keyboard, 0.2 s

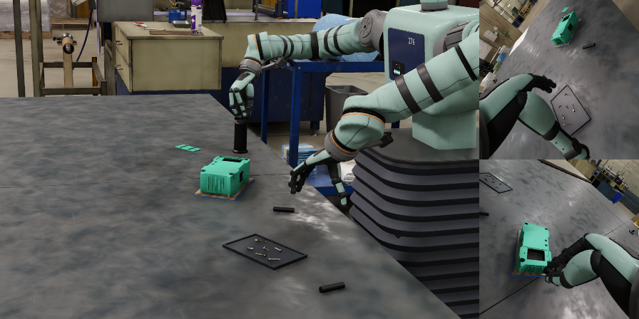R 24 396 1849, 16 97 -17, -77 1 -64, 6, tips 12 26 105, 20 43 106, 5 46 105. L 166 435 1279, 0 100 0, 70 1 -71, 81, tips 13 18 99, 18 -97 100, 4 -98 101. Base. Camera 566, 1 27 96, 100 -3 0

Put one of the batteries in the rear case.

R> a9 f29 s30 k2 q13 l2 x6
